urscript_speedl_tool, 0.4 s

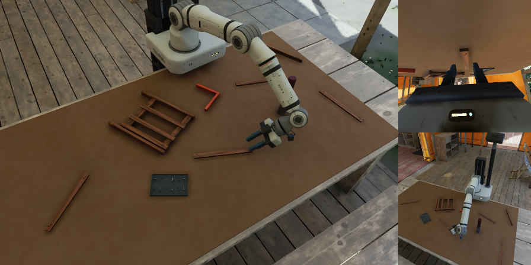R 223 1041 767, -76 64 -10, 13 0 -99, 40. Base. Camera 1849, 0 78 62, 100 -1 0

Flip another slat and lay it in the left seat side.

speedl(in_tool([0.006, 0.000, 0.005, -0.02, 0.00, -0.01]), a=5)
rq_move(178)
set_base([0.000, 0.000, 0.000])
